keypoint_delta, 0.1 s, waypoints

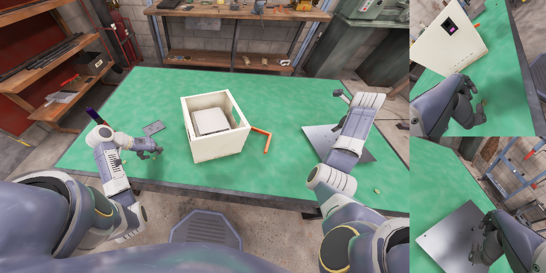R 638 513 401, 0 100 0, 95 0 30, 20, tips 17 23 106, 17 72 108, 6 44 75, -10 40 66, -22 39 59. L -250 593 304, 1 100 0, -92 1 -40, 14, tips 17 -26 107, 18 -67 108, 6 -44 74, -10 -40 66, -22 -39 60. Base. Camera 1381, 0 82 58, 100 0 0

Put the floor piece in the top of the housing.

R548522500496501507508500494t499499499i500500500m500500500r500500500l500500500 L502505500494501499503501502t500500500i500500500m500500500r500500500l500500500
